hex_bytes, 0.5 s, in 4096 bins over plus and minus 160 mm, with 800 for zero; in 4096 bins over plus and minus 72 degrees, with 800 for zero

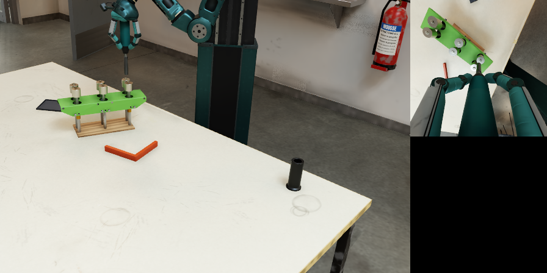R -259 498 1640, -1 100 0, 83 1 56, 26, tips 0 -22 152, 19 11 152, -17 10 152. Base. Camera 1572, 2 46 89, 100 -5 0

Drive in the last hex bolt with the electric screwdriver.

6E17C5847800800800EDB80080D800800800800800800800800800800
